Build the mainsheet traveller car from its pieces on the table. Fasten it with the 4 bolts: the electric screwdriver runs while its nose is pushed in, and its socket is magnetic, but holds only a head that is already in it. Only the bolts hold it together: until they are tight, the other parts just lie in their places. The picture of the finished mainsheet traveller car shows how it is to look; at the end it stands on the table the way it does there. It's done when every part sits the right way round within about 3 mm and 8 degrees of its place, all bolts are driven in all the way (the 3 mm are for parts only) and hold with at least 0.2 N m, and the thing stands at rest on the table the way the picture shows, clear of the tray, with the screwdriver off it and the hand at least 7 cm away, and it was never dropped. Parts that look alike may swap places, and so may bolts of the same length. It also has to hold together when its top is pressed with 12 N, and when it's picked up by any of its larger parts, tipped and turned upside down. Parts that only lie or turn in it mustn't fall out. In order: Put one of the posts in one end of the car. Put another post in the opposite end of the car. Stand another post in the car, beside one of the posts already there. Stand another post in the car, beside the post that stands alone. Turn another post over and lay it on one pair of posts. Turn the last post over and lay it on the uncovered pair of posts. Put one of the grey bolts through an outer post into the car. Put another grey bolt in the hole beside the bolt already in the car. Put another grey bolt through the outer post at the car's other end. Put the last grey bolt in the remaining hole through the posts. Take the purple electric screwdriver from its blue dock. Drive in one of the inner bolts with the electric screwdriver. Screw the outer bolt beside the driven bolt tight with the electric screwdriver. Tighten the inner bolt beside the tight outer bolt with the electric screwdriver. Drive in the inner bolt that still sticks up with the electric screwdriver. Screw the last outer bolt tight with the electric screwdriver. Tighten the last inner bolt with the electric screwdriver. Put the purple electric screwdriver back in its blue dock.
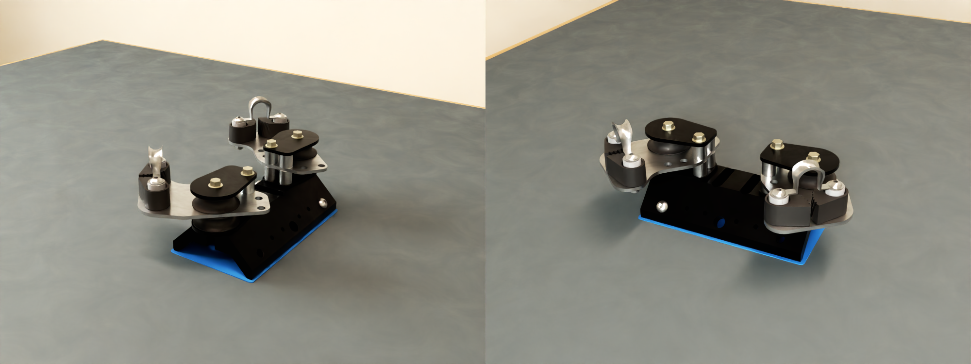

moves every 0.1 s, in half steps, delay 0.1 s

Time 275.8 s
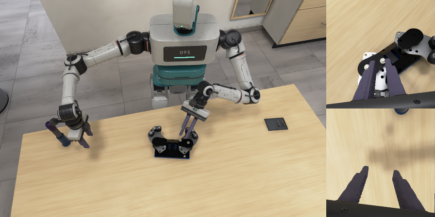C557 R408742361500600500507500600055e396686435 L526745368465578448416497554020e615728417

L583470519526496498500
L592476519529496498500
L595482518529494498500
L595488518530494496500e566452521
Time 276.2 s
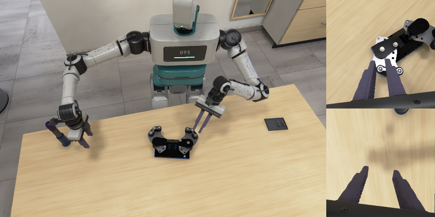C557 R408742361500600500507500600055e396686435 L544738373466586463414489550020e626722419

L597494519528494495500e575436525
L597496519528494495500e569440531
L597500519528494495500
L597502519529492493503e545458534
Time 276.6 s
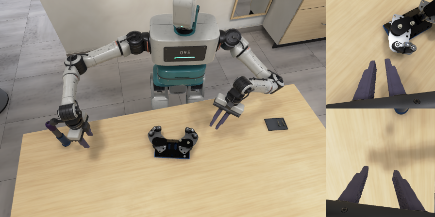C557 R408742361500600500507500600055e396686435 L565736377470593480412481543020e641710425

L598504522529492493500e546448537
L598506522527494492500
L597510519527494492500e527468529
L595512518528492490503e523464524
